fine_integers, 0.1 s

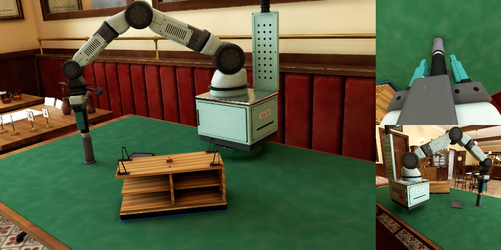R 418 -446 164, 0 0 -100, -71 -71 0, 54. Camera 1178 846 573, -69 -66 -30, -67 74 -8
41788,-44641,16369,-28984,12047,31,5409

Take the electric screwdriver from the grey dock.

41824,-44686,15965,-28991,12047,10,5409
